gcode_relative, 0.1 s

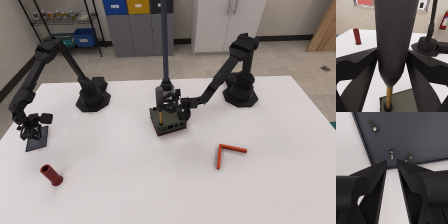R 373 -659 38, 1 0 -100, -98 -20 -1, 14. L 338 -34 216, -1 -100 -10, -100 1 1, 35. Camera 974 6 810, -70 0 -71, 2 100 -2

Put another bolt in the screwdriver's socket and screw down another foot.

T1 G91 G1 X-0.3 Y-0.6 Z-1.9 A-0.3 B0.0 C0.1 S13.7
T2 G91 G1 X0.0 Y0.0 Z0.0 A0.0 B0.0 C0.0 S24.5
